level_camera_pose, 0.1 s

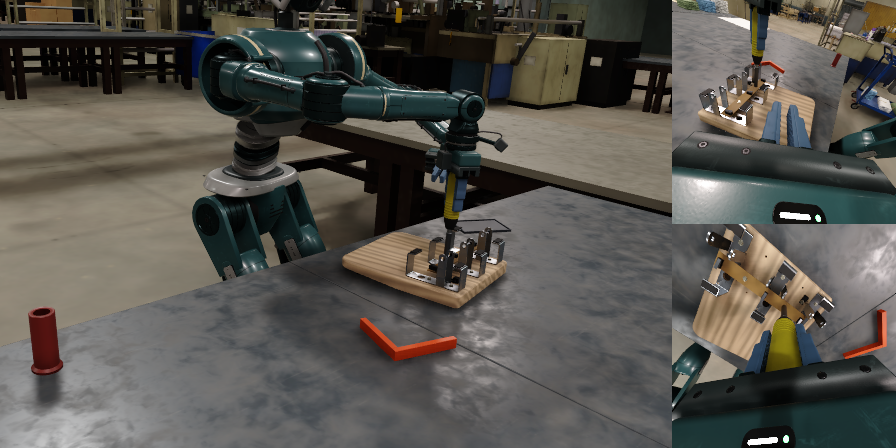R 276 399 1330, -1 100 -1, 23 -1 -97, 32. L 284 410 1588, -36 23 -91, -93 0 37, 10. Base. Camera 1353, 2 33 94, 100 -5 0
R569600582499600499523499403032 L571602647464523409407500537010 B500500500

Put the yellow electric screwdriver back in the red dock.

R569600582499600500523500403000 L571603647
